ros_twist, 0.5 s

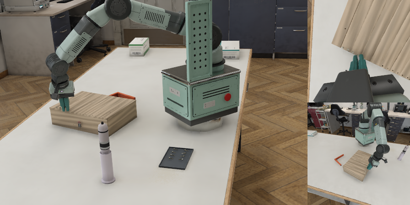R 286 495 104, 30 -14 -94, -43 -90 0, 6. Camera -1368 1002 772, 81 -46 -37, -51 -86 -5

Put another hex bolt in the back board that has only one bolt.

twist: {linear: {x: 0.000, y: 0.000, z: -0.007}, angular: {x: 0.00, y: 0.00, z: 0.00}}
gripper: {position: 0.000}
